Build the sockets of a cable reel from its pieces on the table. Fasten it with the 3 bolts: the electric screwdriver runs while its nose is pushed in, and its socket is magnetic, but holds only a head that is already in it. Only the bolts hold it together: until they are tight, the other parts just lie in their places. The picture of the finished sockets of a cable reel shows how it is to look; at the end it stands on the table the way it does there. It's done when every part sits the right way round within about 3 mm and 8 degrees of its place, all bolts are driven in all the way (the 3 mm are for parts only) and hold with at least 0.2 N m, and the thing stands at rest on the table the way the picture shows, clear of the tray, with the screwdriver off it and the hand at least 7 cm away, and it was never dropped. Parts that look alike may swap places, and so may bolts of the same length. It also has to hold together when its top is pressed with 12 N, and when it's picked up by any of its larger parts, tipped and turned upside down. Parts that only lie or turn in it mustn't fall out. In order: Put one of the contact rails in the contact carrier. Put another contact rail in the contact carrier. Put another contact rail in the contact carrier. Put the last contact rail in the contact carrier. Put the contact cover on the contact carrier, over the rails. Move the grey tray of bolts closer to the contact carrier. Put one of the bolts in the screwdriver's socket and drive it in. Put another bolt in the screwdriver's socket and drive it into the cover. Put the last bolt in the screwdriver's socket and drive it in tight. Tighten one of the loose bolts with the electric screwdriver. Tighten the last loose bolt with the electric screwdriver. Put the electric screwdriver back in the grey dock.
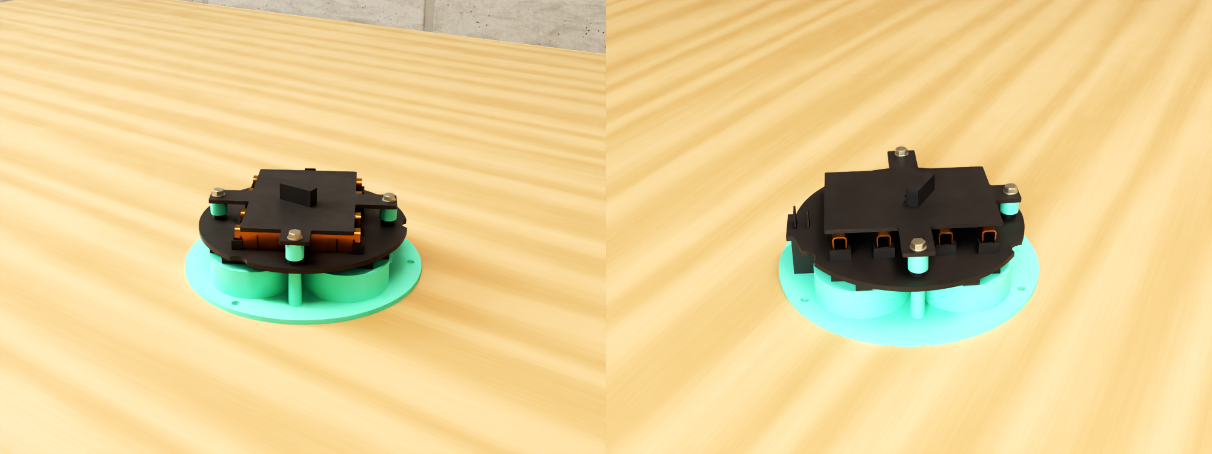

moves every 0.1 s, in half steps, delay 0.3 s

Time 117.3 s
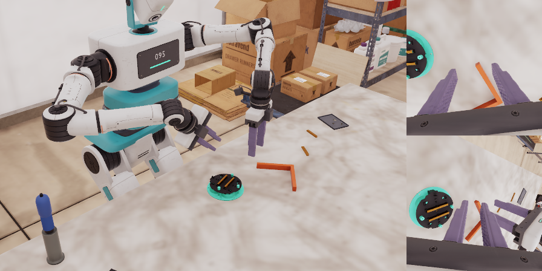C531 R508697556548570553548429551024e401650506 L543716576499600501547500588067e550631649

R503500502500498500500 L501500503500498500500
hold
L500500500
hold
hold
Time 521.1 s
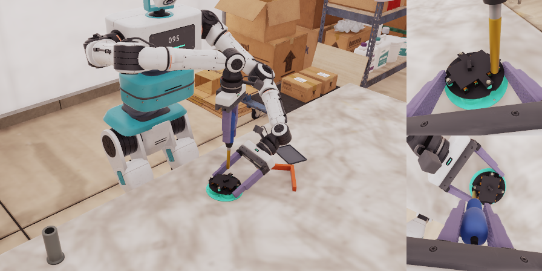C531 R518691554500600499453499412034e445616536 L514730542425546453447501585107e553675645

R501504498
hold
hold
hold
hold
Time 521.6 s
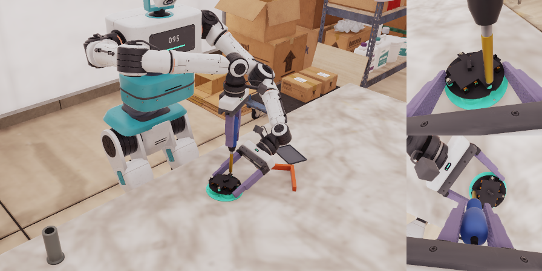C531 R520694553500600499453499412034e447617536 L514730542425546453447501585107e553675645

hold
hold
hold
R500500500
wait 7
R501502498
R501504498
R500506500
R500506500
R500510500
R498514499
R498514499
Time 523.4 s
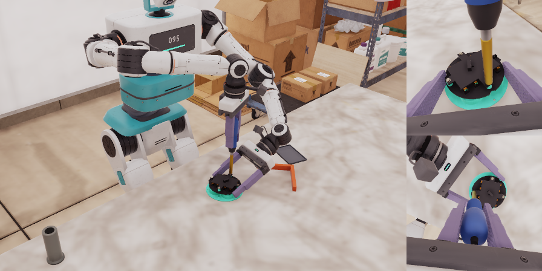C531 R520695553500600499453499412034e447618536 L514730542425546453447500585107e553675645

R498514499
hold
R497512501
R497512501502500501500
hold
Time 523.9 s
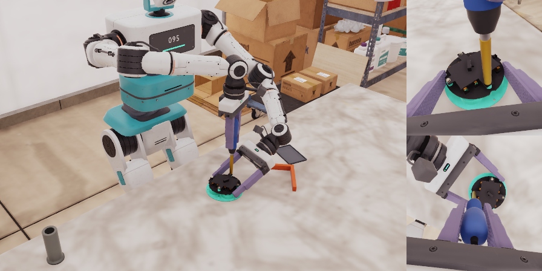C531 R520696553500600499453499412034e447618536 L514730542425546453447500585107e553675645

R501514498
hold
hold
hold
hold
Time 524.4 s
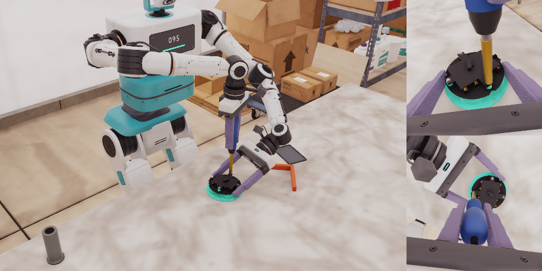C531 R520696553500600499453499412034e448618536 L514730542425546453447500585107e553675645

hold
hold
R500512500
hold
hold
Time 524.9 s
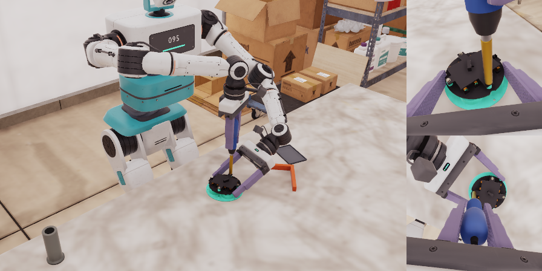C531 R520696553499600499453499412034e448618536 L514730542425546453447500585107e553675645

hold
hold
hold
hold
hold
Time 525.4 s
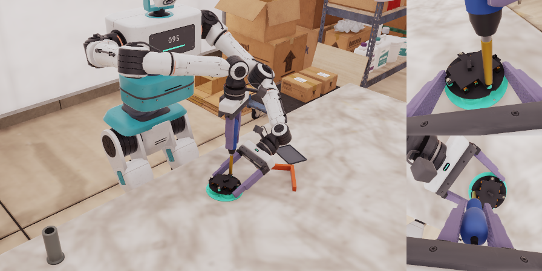C531 R520697553499600499453499412034e448618536 L514730542425546453447500585107e553675645

hold
R500510500
hold
hold
R500508500
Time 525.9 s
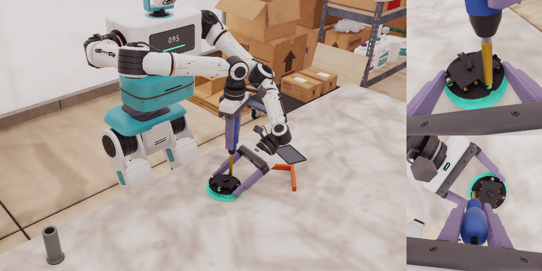C531 R520697553499600499454499411035e448619536 L514730542425546453447500585107e553675645

R498504499
R498500499
R498500499
R500500500
hold
hold
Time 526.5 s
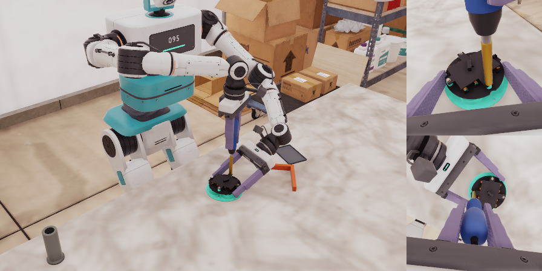C531 R520696553500600499453499412035e447618536 L514730542425546453447500585107e553675645

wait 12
L498510499501500498490
R500498500
R500494500
R498490499
R499486497
R498482499
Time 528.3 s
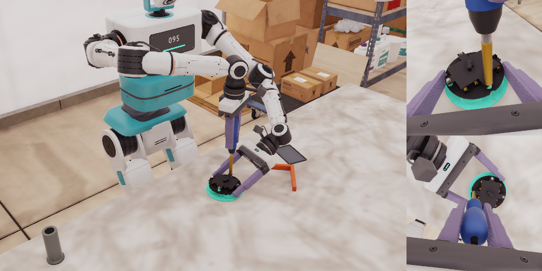C531 R520696553500600499453499412034e447618536 L514730542425546453447500585107e553675645

R500484500
R501484498 L498508499
R501486498 L498506499502500497514
R500490500 L498504499501500498513
L498502499
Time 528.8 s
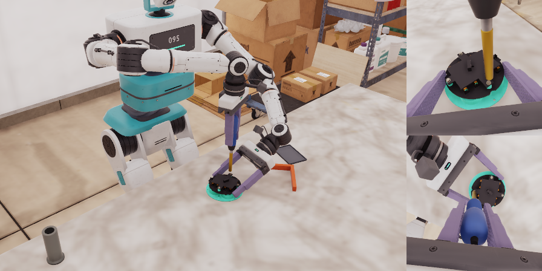C531 R520693553499600499453499412034e447617536 L514730542425546453447500585107e553675645

L498500499
hold
hold
hold
hold
